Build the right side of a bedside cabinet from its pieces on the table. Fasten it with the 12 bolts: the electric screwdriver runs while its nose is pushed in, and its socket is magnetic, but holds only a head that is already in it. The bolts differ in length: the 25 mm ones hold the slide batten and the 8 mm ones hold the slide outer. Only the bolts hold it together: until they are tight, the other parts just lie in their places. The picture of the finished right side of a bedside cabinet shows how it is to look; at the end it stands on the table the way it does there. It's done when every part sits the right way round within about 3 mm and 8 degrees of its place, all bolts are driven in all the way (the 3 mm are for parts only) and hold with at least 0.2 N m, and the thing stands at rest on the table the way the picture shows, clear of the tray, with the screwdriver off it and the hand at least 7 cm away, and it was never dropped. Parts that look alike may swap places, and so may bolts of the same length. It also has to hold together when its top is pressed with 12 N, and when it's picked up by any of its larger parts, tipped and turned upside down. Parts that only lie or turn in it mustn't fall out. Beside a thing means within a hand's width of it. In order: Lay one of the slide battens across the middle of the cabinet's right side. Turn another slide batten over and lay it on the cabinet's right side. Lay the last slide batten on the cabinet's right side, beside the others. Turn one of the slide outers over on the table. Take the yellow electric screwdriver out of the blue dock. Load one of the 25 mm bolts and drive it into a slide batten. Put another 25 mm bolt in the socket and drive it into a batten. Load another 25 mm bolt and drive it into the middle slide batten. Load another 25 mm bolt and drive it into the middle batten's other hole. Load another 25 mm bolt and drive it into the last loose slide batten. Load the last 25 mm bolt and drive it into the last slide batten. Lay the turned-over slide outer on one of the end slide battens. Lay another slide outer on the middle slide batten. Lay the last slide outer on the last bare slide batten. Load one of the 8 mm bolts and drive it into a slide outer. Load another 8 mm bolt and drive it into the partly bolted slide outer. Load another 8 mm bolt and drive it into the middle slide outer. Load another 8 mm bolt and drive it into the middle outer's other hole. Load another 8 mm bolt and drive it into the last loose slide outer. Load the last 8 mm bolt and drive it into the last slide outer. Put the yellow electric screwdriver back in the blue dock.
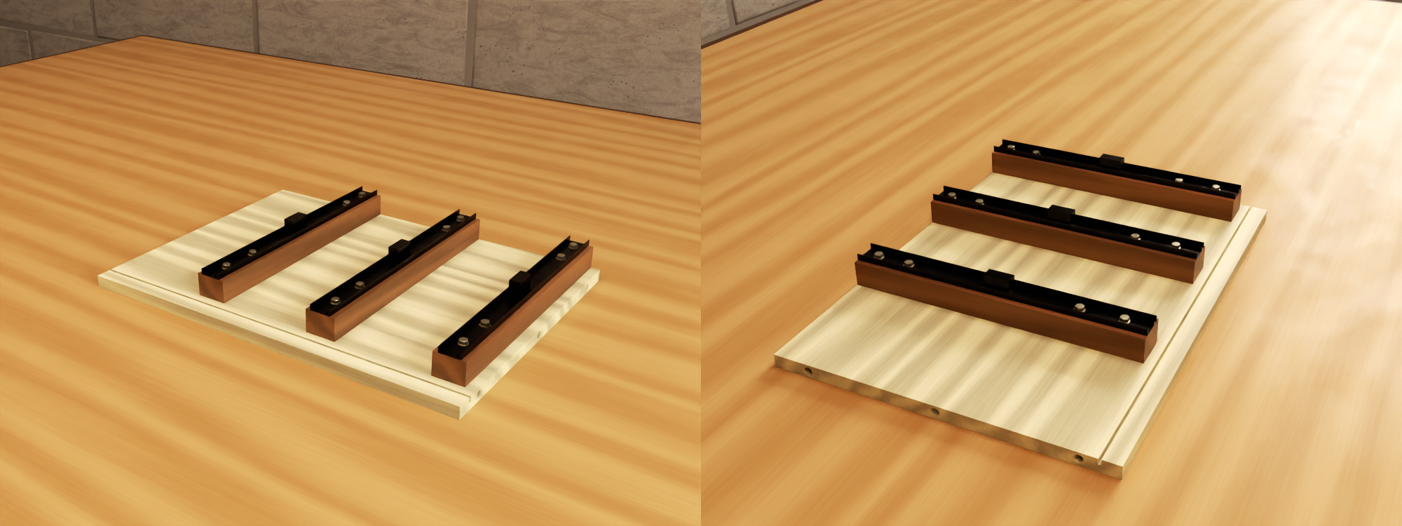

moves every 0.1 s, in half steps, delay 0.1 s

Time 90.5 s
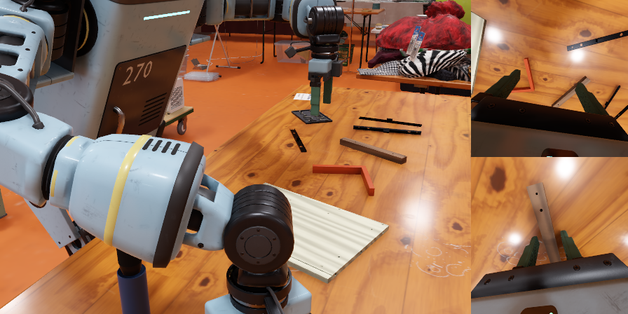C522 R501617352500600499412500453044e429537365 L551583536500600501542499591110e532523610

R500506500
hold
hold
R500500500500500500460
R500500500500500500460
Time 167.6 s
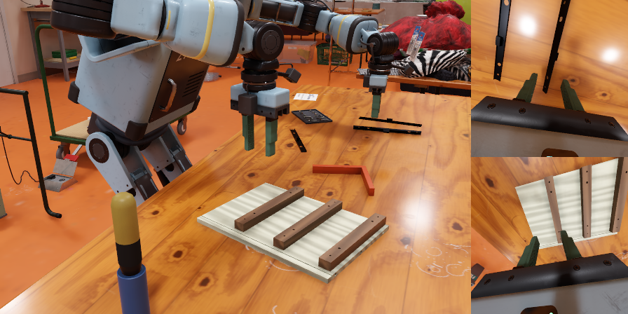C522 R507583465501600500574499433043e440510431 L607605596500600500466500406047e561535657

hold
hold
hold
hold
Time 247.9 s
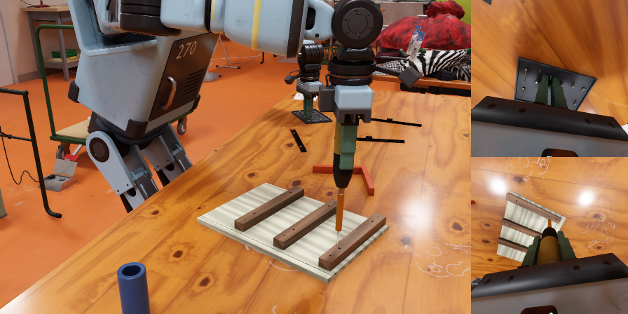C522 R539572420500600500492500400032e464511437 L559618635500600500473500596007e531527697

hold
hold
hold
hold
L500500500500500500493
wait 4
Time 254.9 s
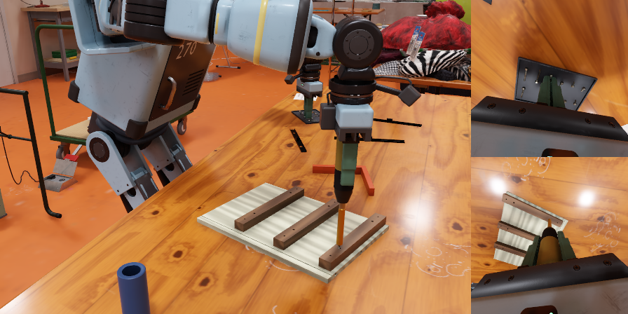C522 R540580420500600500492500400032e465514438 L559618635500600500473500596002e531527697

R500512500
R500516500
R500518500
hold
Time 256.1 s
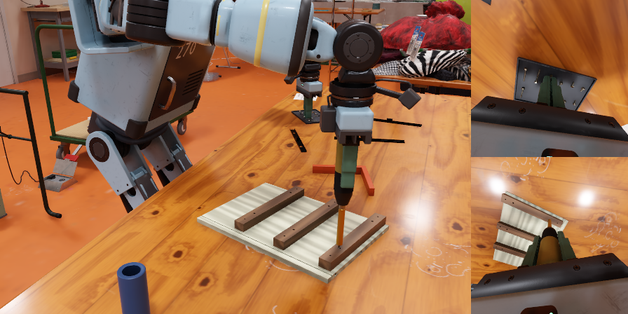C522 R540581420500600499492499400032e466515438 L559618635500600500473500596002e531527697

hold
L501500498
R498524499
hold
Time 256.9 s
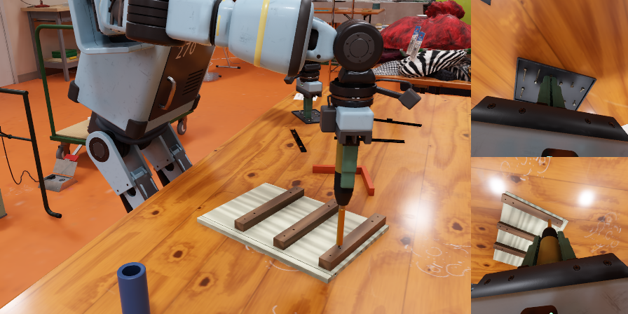C522 R540581420500600499492499400032e466515438 L559618635500600500473500596002e531527697

hold
hold
hold
R499526497
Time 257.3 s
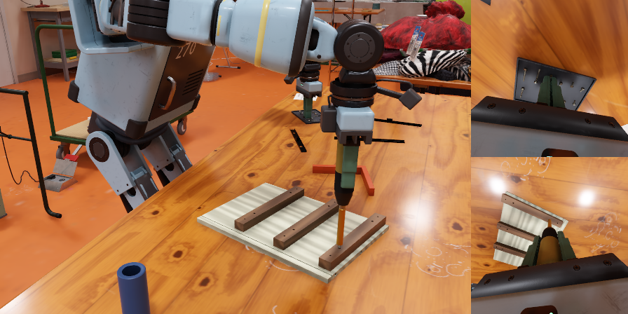C522 R540581420500600500492500400032e466515438 L559618635500600500473500596002e531527697

hold
hold
R498526499
hold
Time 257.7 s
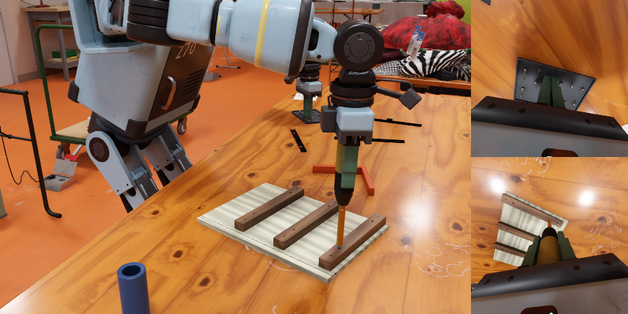C522 R540581420500600500493500400032e466515438 L559618635500600500473500596002e531527697

R500528500
hold
hold
R499528497
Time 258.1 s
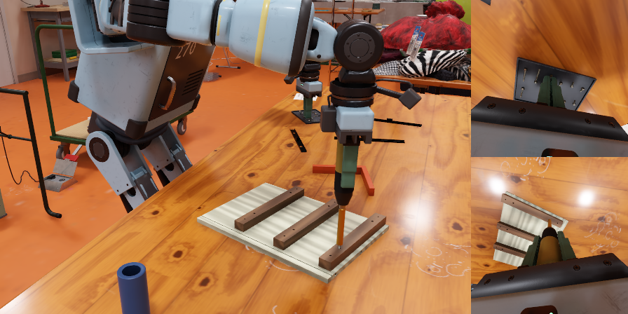C522 R540581420500600499492499400032e466515438 L559618635500600500473500596002e531527697

hold
hold
hold
hold
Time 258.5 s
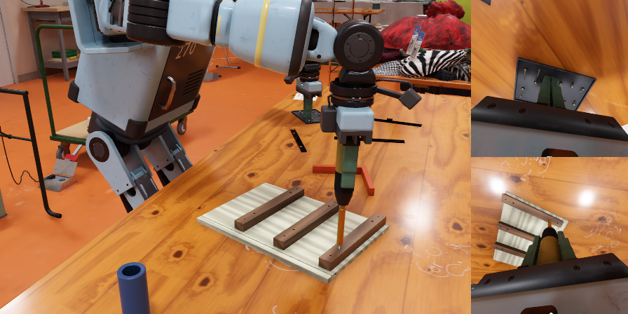C522 R540581420500600500492500400032e466515438 L559618635500600500473500596002e531527697

hold
R499530497
hold
hold
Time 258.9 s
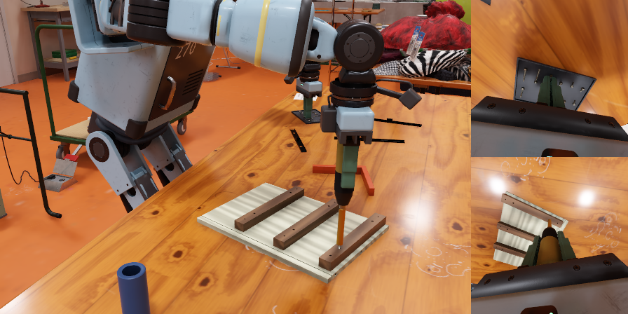C522 R540581420500600500492500400032e466515438 L559618635500600500473500596002e531527697

hold
R502502497500500500500
R501502498
hold
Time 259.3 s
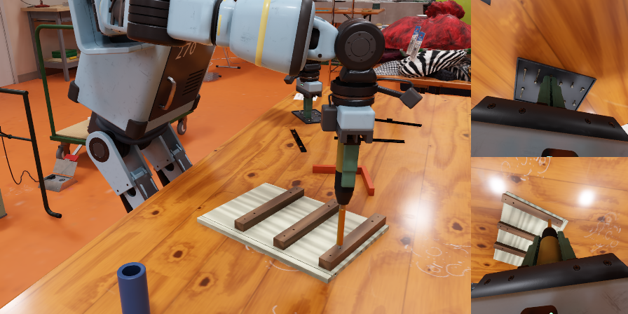C522 R540580420500600500493500400032e466515438 L559618635500600500473500596002e531527697

hold
hold
hold
hold
hold
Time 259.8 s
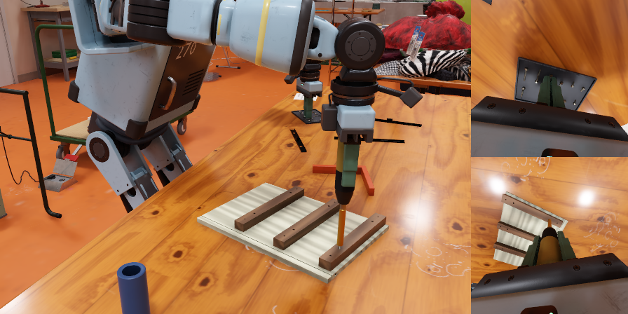C522 R540580420499600500492500400032e466515438 L559618635500600500473500596002e531527697

R497508501
R497512501
R498514499
R498514499
R500516500
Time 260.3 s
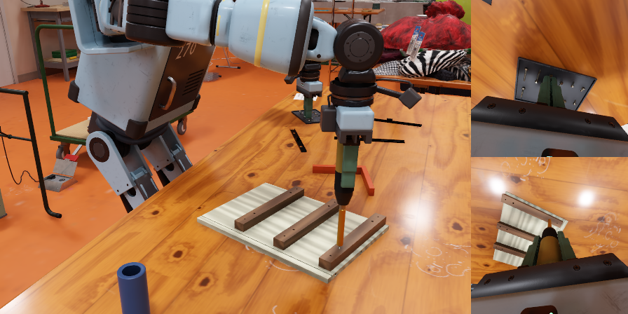C522 R540581420500600499492499400032e466515438 L559618635500600500473500596002e531527697

R500518500
R498518499
R498522499
R498524499
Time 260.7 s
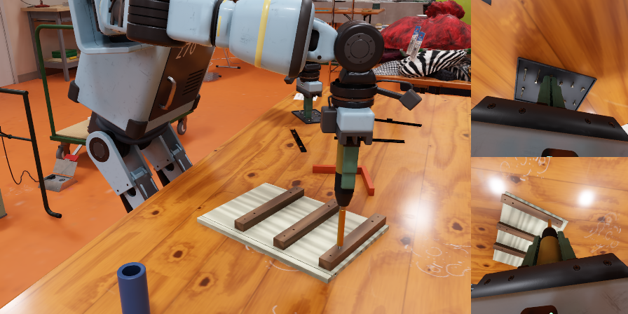C522 R540581420500600499492499400032e466515438 L559618635500600500473500596002e531527697

R498526499
R498528499
R498530499
R498532499
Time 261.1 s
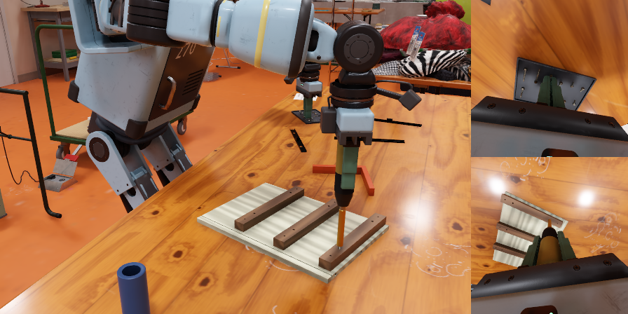C522 R540581420500600499492499400032e466516438 L559618635500600500473500596002e531527697

R500534500
hold
R498534499
hold
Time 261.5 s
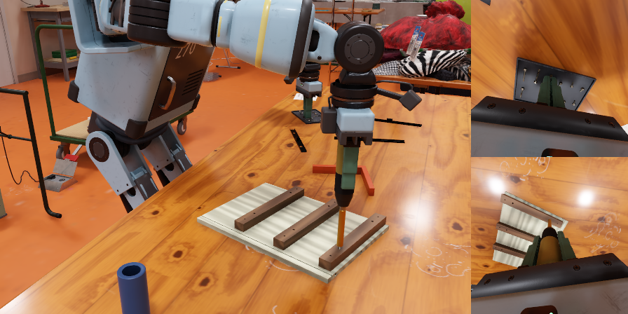C522 R540581420499600499492499400032e467516438 L559618635500600500473500596002e531527697

hold
hold
hold
hold
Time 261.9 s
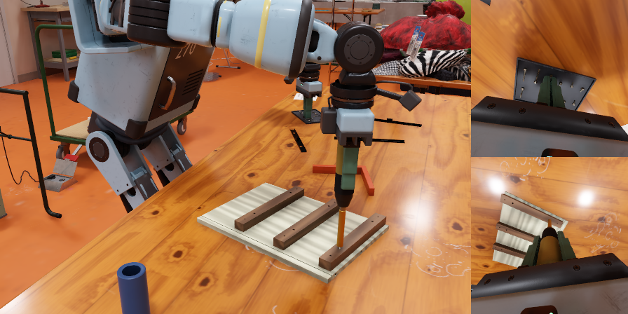C522 R540581420500600499492499400032e467516438 L559618635500600500473500596002e531527697

hold
hold
hold
hold
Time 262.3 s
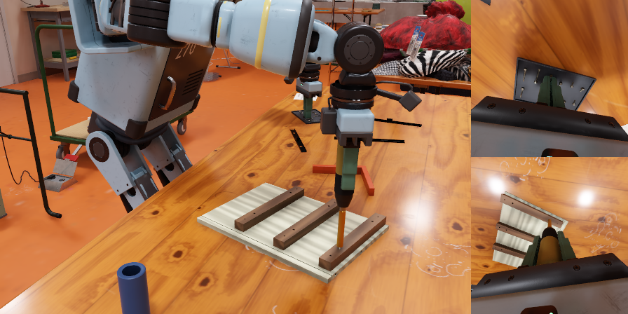C522 R540582420500600499492499400032e467516438 L559618635500600500473500596002e531527697

hold
hold
hold
R498526499
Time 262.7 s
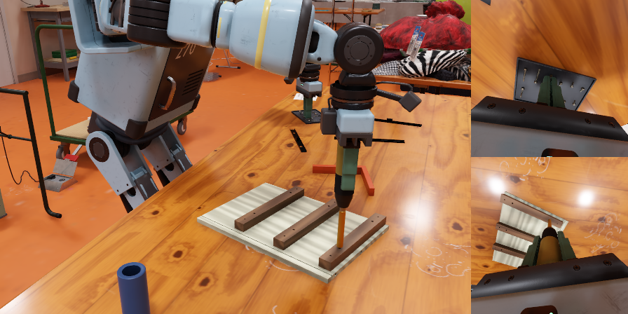C522 R540582420500600499492499400032e467516438 L559618635500600500473500596002e531527697

R498518499
R498512499
R500506500
R500500500
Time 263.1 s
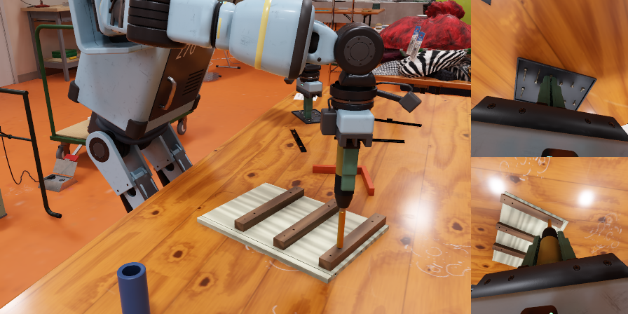C522 R540582420500600499493499400032e466516438 L559618635500600500473500596002e531527697

R498500499
R497506501
R499514502
R500520500
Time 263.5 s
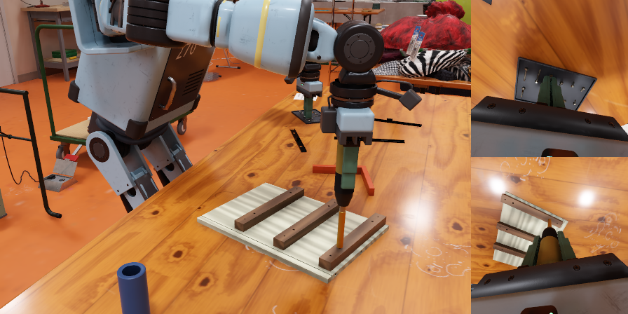C522 R540581420500600500492500400032e466515438 L559618635500600500473500596002e531527697

R500522500
R500524500
R499528502
hold
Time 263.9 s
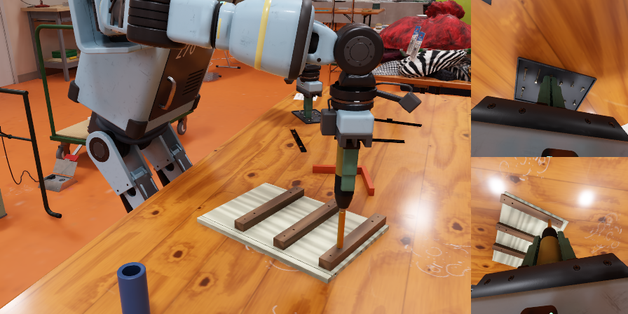C522 R540582420500600499492499400032e466516438 L559618635500600500473500596002e531527697

R498530499
hold
hold
hold
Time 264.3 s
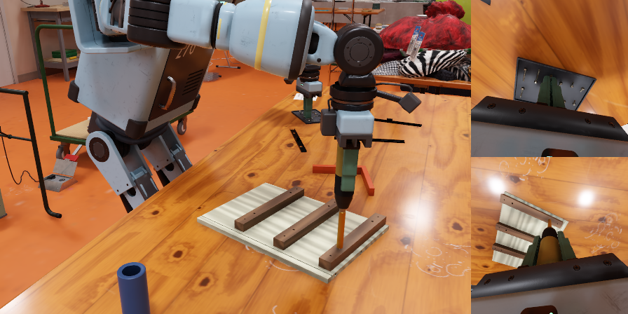C522 R540582420500600499492499400032e467516438 L559618635500600500473500596002e531527697

hold
hold
hold
hold
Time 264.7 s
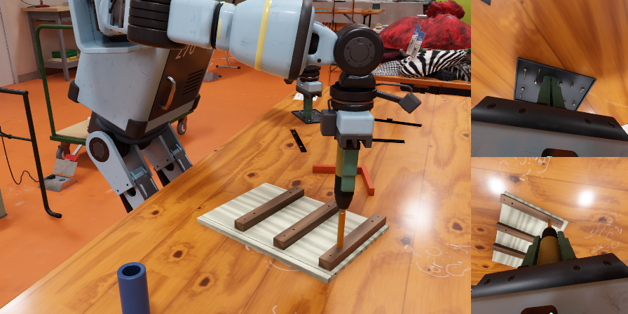C522 R540582420500600499492499400032e467516438 L559618635500600500473500596002e531527697

hold
hold
hold
hold
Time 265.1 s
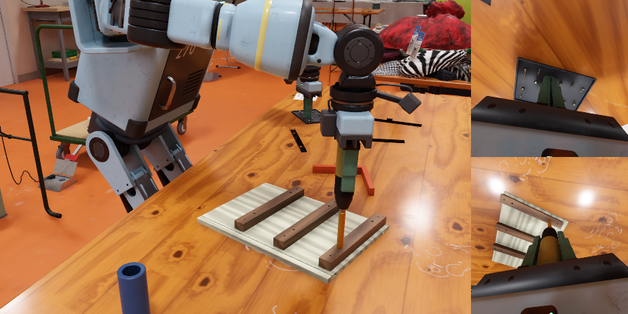C522 R540582420500600499492499400032e467516438 L559618635500600500473500596002e531527697

hold
hold
hold
R500520500
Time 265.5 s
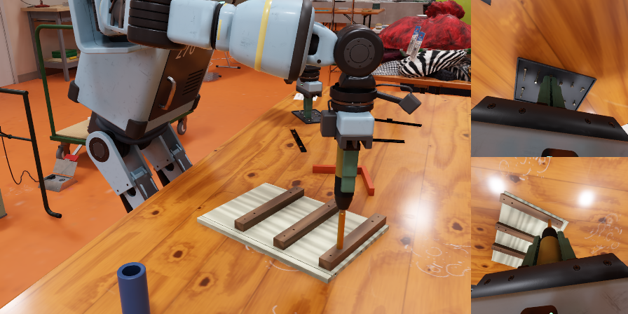C522 R540582420500600499494499400032e467516438 L559618635500600500473500596002e531527697

R500510500
R500502500
R500496500501500498500
R504496505496500502500
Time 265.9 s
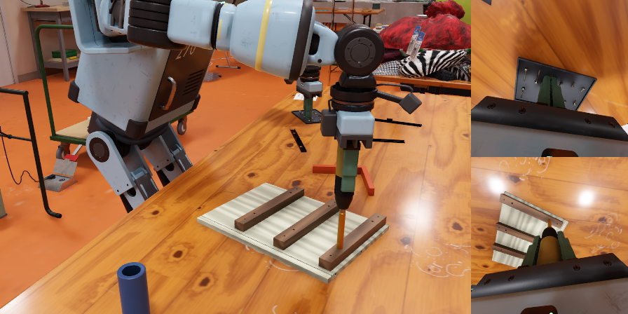C522 R540582420499600500493500400032e466516438 L559618635500600500473500596002e531527697

R512500512490500508500
R519502519482500515500
R522504525476500521500
R525506529474500524500
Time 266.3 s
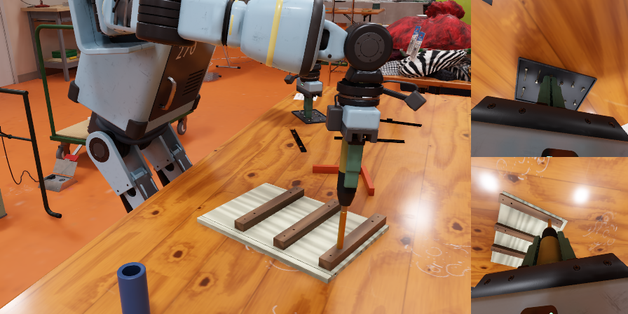C522 R542582422493599492493492401032e471515441 L559618635500600500473500596002e531527697

R525508529474500524500
R522504525476500521500
R515494518485500514500
R508474510493500508500
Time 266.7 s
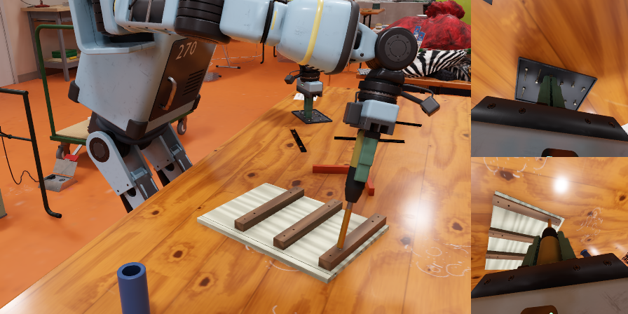C522 R547583428476593473496471404032e486515450 L559618635500600500473500596002e531527697

R503458507496500502500
R501456503
R499468502
R500482500
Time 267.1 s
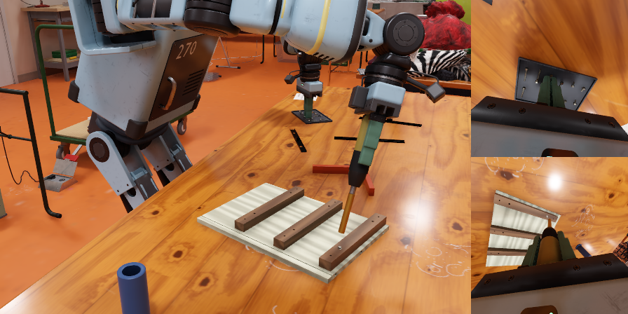C522 R548576429473591469497467405032e488512452 L559618635500600500473500596002e531527697

R500492500
hold
hold
hold
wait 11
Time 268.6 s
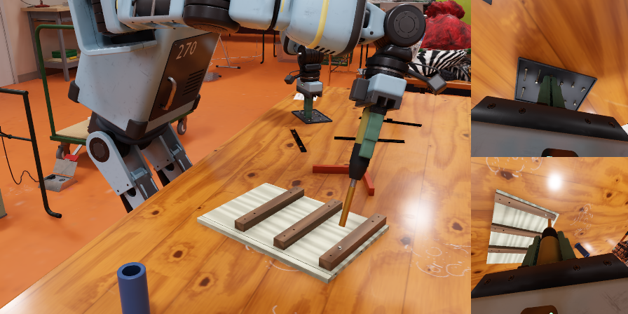C522 R548574429473591470497468405032e487511452 L559618635500600500473500596002e531527697

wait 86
R504494509504498500500 L500488500
R509488524511494497500 L501472498
R519488546522490495500 L503462488497496501500
R526492565530486493500 L505460468493490503500
